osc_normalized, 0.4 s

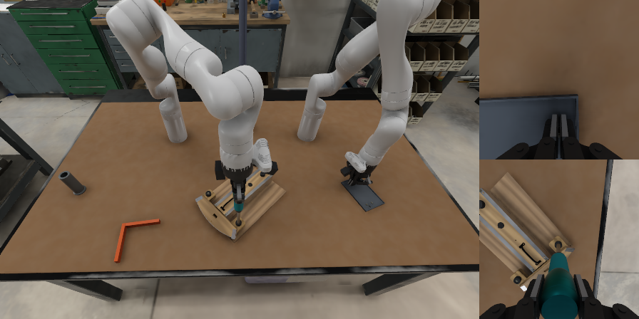R 556 -28 258, 1 3 -100, 100 4 1, 34. L 368 452 28, 0 0 -100, -95 -31 0, 2. Camera 879 -33 772, -65 1 -76, 2 100 0

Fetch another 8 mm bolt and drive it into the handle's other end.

[0.000, 0.000, 0.000, 0.000, 0.000, 0.000, 1.00, 0.000, 0.000, 0.000, 0.000, 0.000, 0.000, 1.00]
